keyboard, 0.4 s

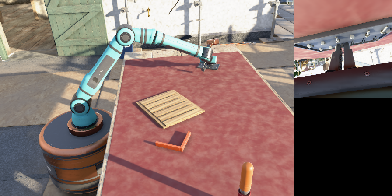R 408 814 1883, 30 63 72, -92 1 38, 6. Base. Camera 832, -4 49 87, 100 8 0

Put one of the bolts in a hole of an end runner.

> a16 r23 s32 k2 e1 j1 x6
